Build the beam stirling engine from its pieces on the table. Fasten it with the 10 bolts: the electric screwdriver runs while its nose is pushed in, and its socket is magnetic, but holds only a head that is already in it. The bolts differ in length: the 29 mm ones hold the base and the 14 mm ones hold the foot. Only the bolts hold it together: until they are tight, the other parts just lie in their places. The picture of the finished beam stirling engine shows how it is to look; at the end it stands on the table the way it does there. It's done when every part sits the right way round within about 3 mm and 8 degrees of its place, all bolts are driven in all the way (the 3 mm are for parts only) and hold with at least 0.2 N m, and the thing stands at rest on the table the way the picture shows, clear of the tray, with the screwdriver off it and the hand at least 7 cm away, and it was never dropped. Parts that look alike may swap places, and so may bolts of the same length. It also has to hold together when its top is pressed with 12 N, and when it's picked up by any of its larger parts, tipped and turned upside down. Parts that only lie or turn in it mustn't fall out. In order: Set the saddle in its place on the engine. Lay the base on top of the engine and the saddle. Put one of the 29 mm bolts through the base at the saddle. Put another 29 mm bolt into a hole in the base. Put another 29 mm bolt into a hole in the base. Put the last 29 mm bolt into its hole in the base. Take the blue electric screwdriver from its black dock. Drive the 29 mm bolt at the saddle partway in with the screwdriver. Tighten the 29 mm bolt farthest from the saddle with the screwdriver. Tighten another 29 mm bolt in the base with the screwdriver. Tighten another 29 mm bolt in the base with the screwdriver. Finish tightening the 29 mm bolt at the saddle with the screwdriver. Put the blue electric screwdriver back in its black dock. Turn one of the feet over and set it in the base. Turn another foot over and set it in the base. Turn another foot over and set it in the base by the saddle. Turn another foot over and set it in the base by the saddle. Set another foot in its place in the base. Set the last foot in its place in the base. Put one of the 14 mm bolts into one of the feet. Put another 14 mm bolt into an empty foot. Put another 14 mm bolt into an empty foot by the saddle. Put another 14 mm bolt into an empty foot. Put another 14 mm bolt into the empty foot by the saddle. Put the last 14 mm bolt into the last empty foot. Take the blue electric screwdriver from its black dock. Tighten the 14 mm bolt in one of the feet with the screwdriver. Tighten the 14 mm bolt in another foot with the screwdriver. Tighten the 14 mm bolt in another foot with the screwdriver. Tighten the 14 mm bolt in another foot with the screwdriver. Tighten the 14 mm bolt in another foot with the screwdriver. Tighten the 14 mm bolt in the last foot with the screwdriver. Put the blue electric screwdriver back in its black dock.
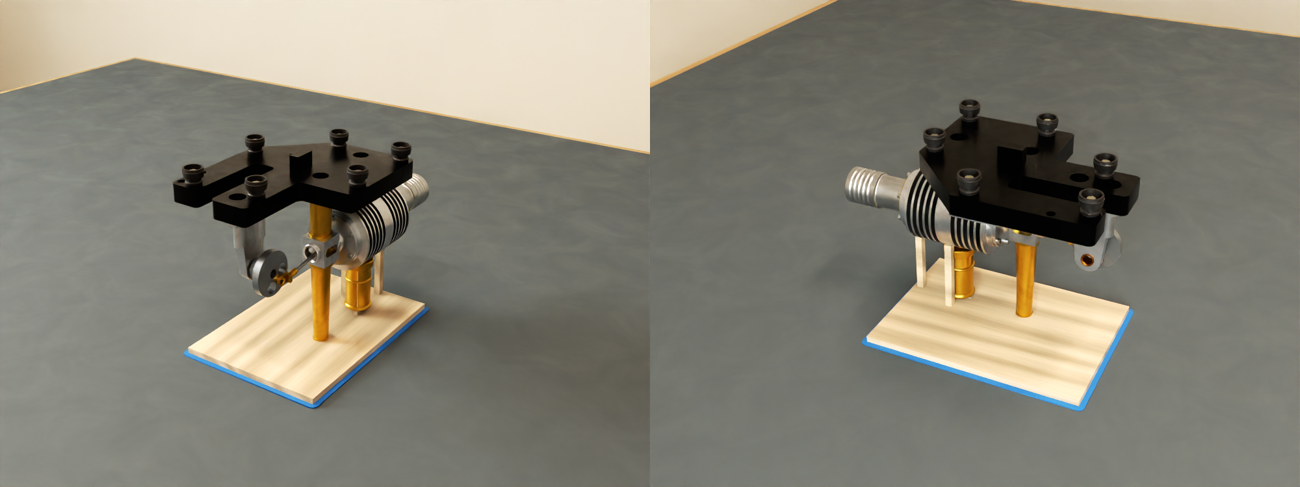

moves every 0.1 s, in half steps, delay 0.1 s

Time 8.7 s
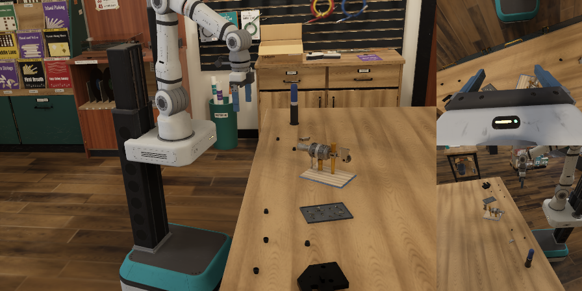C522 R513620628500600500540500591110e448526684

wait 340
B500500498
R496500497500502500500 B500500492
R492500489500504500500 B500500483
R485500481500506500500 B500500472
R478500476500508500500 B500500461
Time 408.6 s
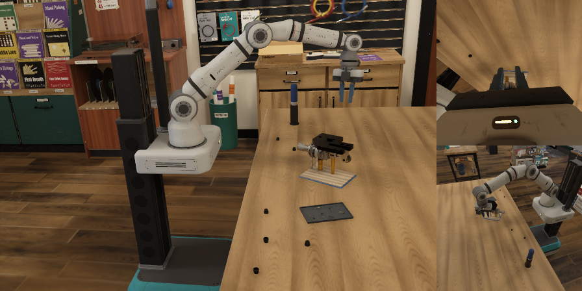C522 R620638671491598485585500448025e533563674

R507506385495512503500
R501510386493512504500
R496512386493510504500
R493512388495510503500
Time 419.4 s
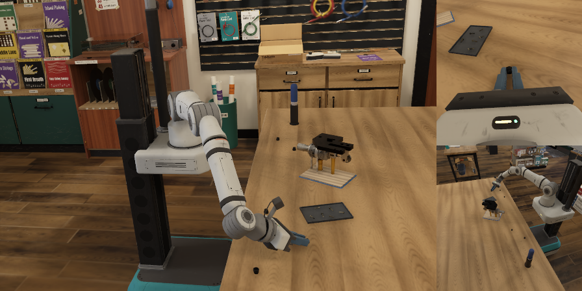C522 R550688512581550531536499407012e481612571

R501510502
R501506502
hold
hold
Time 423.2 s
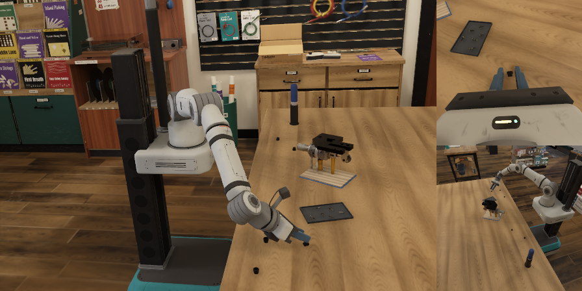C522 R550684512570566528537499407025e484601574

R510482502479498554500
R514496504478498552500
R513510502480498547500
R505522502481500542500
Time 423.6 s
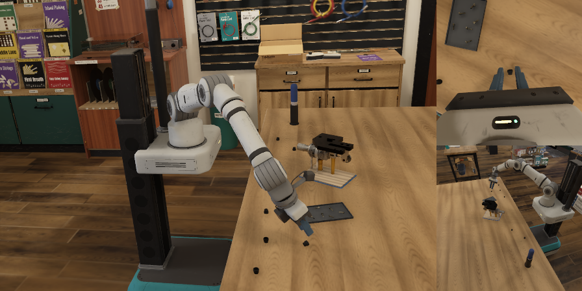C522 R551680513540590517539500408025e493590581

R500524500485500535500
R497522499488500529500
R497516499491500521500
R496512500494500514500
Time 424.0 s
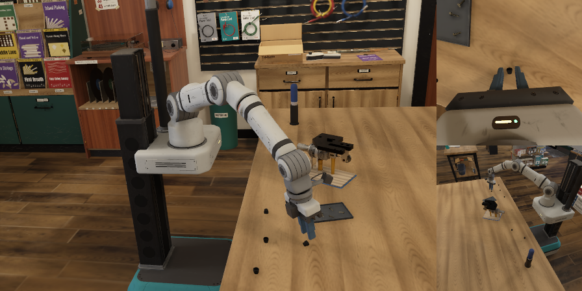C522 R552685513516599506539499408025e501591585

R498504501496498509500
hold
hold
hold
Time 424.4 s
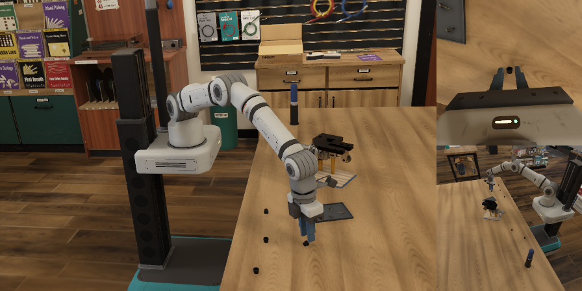C522 R552687513508600503540499408025e503592585

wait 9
R500502500
R498510501500502500500
R497518499
R497522499
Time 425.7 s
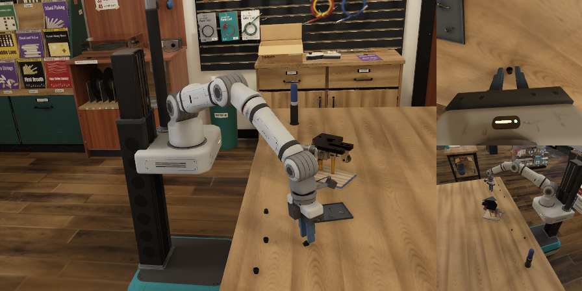C522 R552688513509600503539499408025e503593585

R499520498
R499516498
R499510498
hold
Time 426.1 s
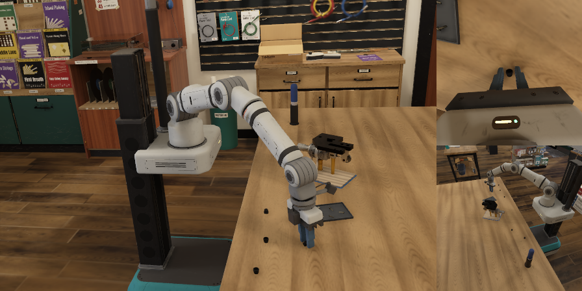C522 R551692513509600503539499408025e503595584

hold
R498500501500500500476
hold
hold
R500498500
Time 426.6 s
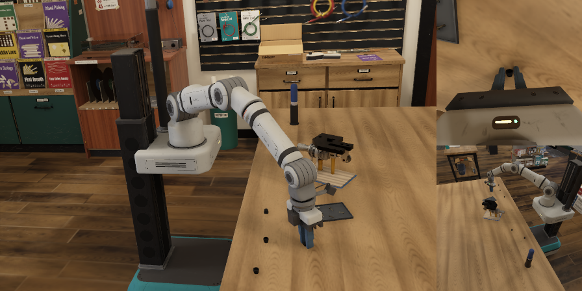C522 R551692513509600503539499408016e503595584

hold
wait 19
R500496500
R501486502
R505476504501500497500
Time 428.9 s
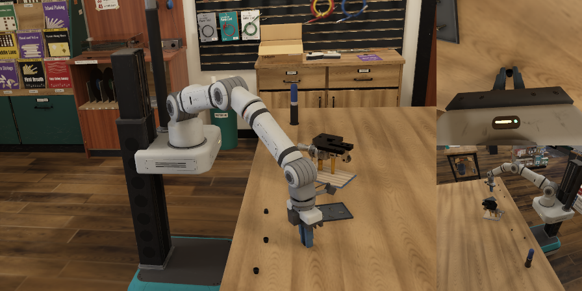C522 R551692513509600503539499408015e503595584

R514468522504498491500
R523464544508496482500
R540460571514496472500
R552460590517494464500
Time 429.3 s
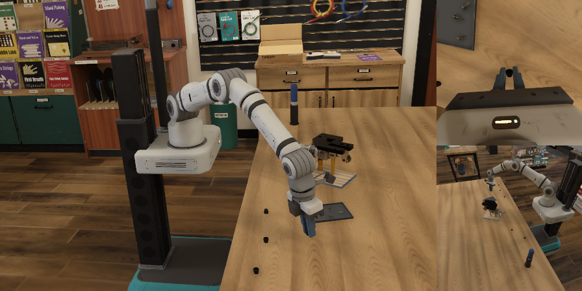C522 R555685519517598507541499409015e502589587

R560460600520494460500
R559458602521494459500
R560454604521494459500
R562452603521492459500
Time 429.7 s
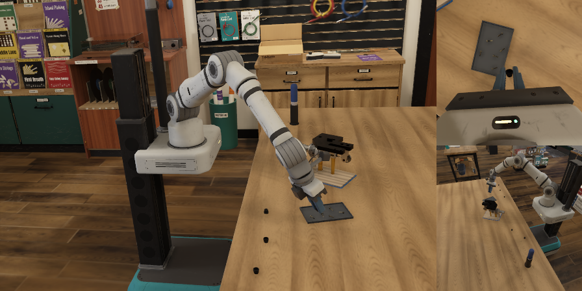C522 R566676539542588521544500410015e500576593

R558452601521492459500
R554454598524492460500
R554454601524492460500
R553454603524492460500
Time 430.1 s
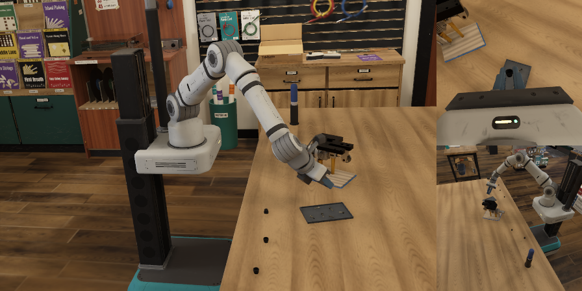C522 R578667559563569535549500413015e500568599

R553452603524494460500
R549450601527492461500
R548450599525492462500
R548452595524492464500
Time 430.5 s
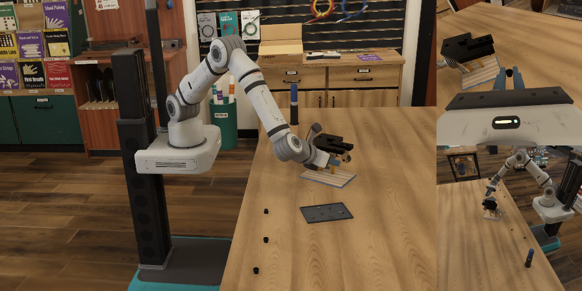C522 R588657580576543548553501415015e503565603

R542458584523494467500
R537468569519494472500
R526484549514496479500
R518498534509498486500
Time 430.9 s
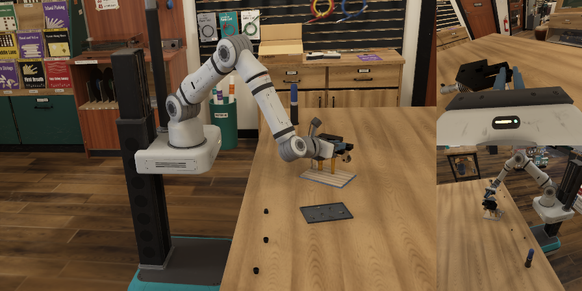C522 R596649596581519556557501418015e508566607

R507510517
R502514504
hold
R500504500
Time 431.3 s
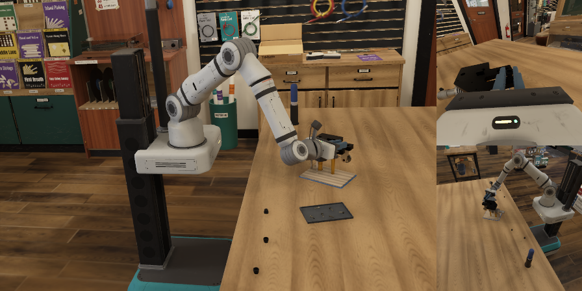C522 R598651599581514557557501418015e511569607

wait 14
R500502500
hold
R500502500
R500502500
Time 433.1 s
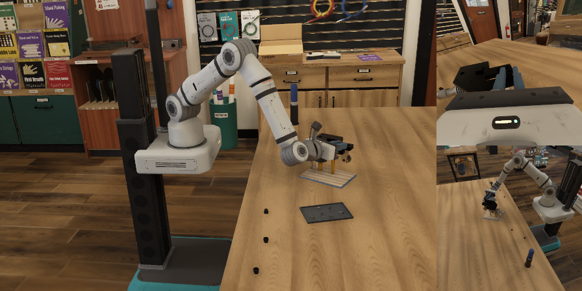C522 R598651599581515557557501418015e512569607

hold
R500502500
R500502500
hold
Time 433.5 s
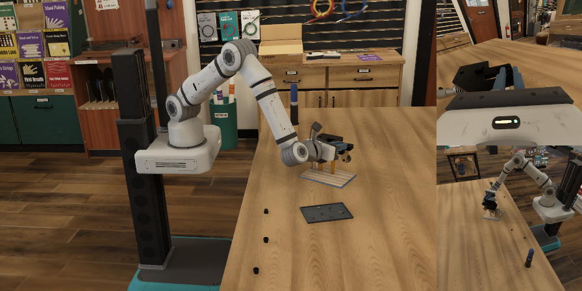C522 R598652599581514557557501418015e512569607

R500502500
hold
R500502500
hold
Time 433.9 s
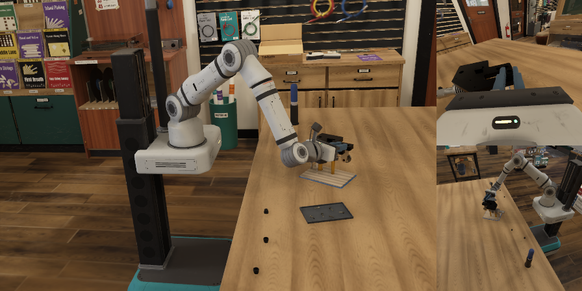C522 R598652599581514557557501418015e512570607

R500502500
R500502500
hold
R500502500
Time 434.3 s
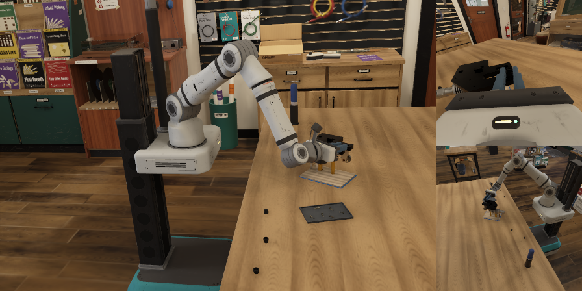C522 R598653599581515557557501418015e512570606

R500502500
hold
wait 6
R500502500500500500514
R500502500500500500509
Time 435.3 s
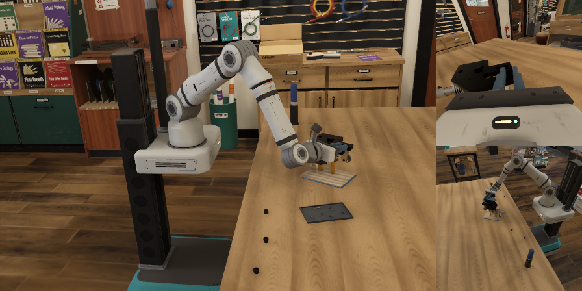C522 R598653599581514557557501418015e512570606

hold
hold
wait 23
R500498500
R498484501
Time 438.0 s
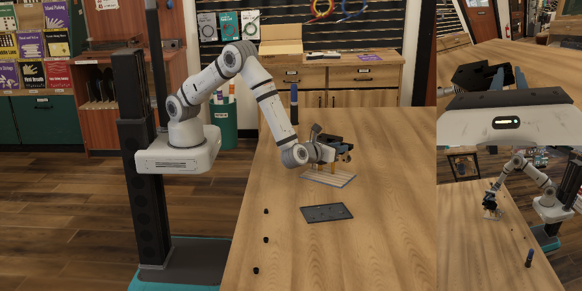C522 R598653599581514557557501418024e512571606

R495474498499498503500
R483476493494498510500
R469494485486496521504
R449518477475494534500
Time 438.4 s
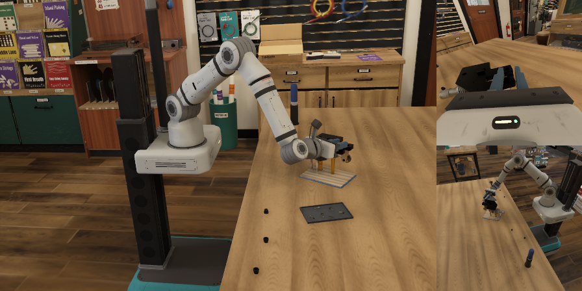C522 R597650599580517557558501418024e510567608

R434536469466490543500
R427544464464490547497
R426544463462490547500
R425546465461490546500
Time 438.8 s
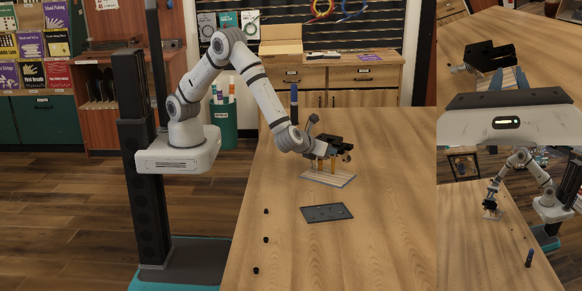C522 R585655593568549554562501421028e503559610

R422544464461490546500
R421540463459490547500
R422536460458490545500
R424536459457488543500
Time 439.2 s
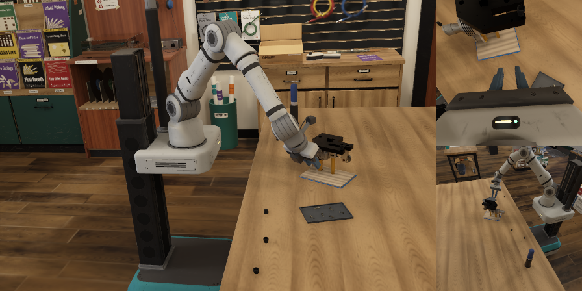C522 R569665586544580540567500426025e499554614

R424536459457488543500
R422534460455490544500
R421530458455490544500
R423528457455490542500
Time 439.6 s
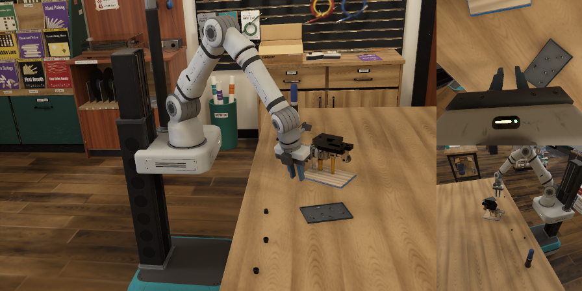C522 R553672577515598515572500431025e499550618

R425528456455490540500
R426526458454490538500
R429524461456490537500
R438522465461492532500
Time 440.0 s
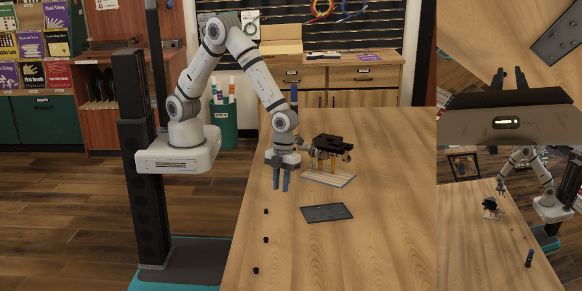C522 R537678568488598484577499436025e501550621

R452522473468494526500
R468524483478496518500
R482524492487498509500
R491522496
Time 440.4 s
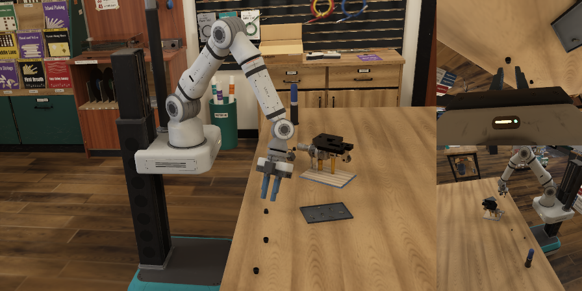C522 R527683562472588462580500440025e505553620

R495518498
hold
hold
hold
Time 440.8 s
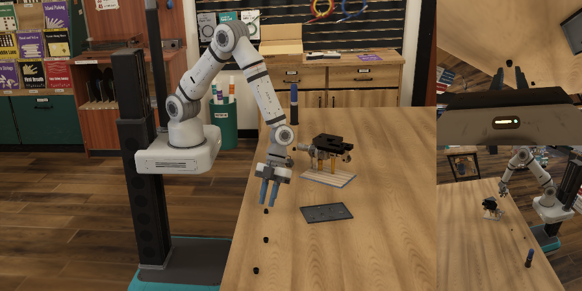C522 R526687561471587460580499440025e507556618

hold
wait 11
R500504500
R499510498501500502500
R501516497
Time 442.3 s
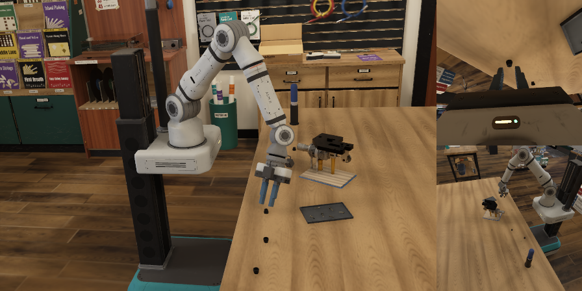C522 R526687562471587460580499440025e507556618

R501520497
R500518500
R499514498
R499510498
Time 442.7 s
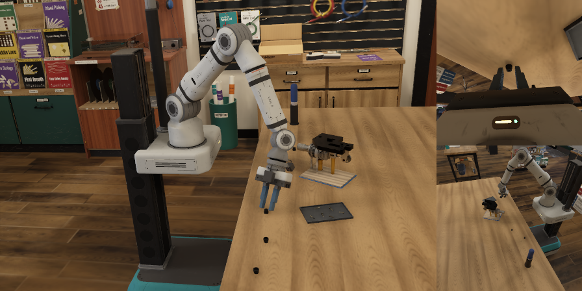C522 R526690561470587461580500440025e509558616

hold
hold
R500498500500500500475
hold
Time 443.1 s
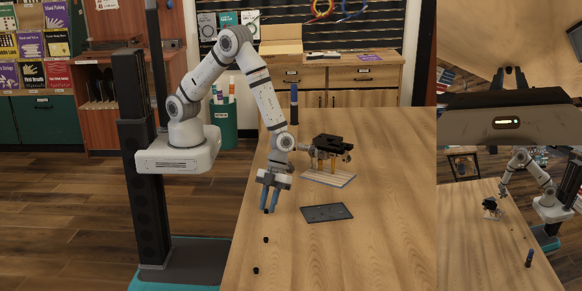C522 R526692561470587461580500440025e510559616

hold
hold
hold
hold
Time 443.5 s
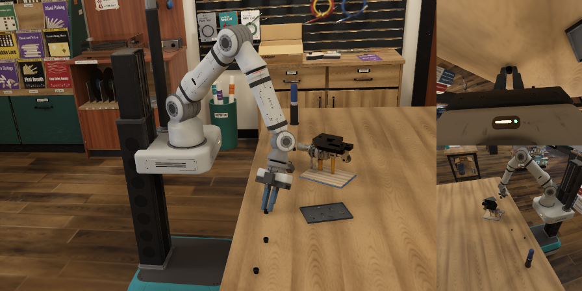C522 R526691561470587461580500440012e509559616

hold
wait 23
R499498498
R499486498
R497480499506500494500
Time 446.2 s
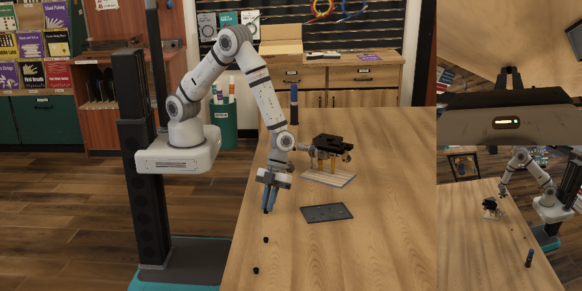C522 R526691561470587461580500440011e509559616

R498484501518500486500
R498492501531500477500
R501496502541500471500
R502496499546500467500
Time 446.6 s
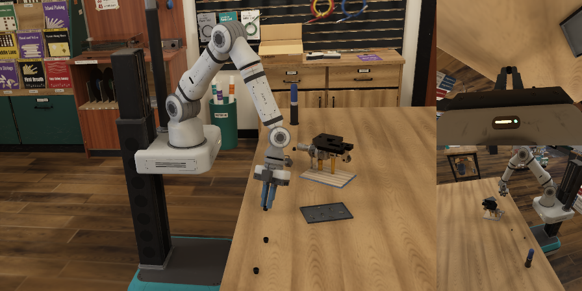C522 R526688561478593471580500440011e504555615

R500498496548500463500
R497500495550500462500
R498502496550500462500
R499502498550500462500
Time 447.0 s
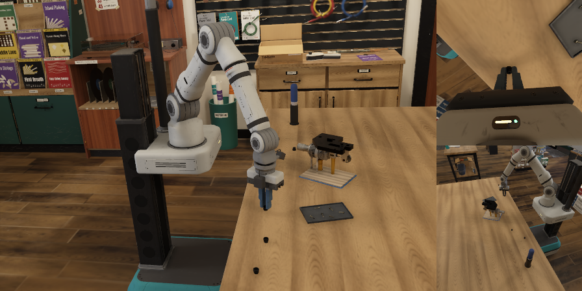C522 R526687560501600503580501440011e493555607

R499502498549500460500
R498500496549500460500
R498502496548500463500
R499504498549500465500
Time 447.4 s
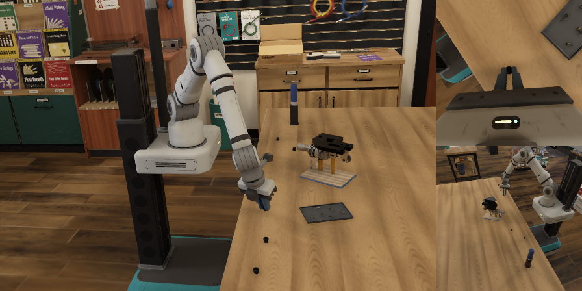C522 R525687560527589536580500440011e486564594

R498504501546500467500
R498504501542500469500
R498504501535500472500
R499504503529500478500
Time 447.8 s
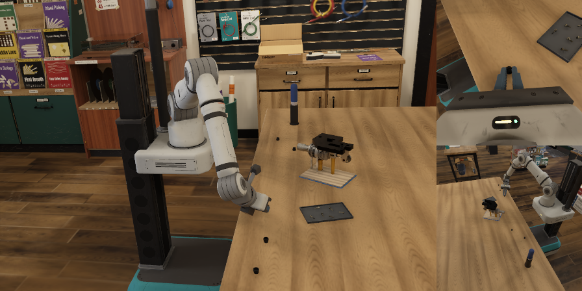C522 R525687559546565561580500440011e481580582

R499504503521500484500
R501506502515500490500
R500510500
R500510500
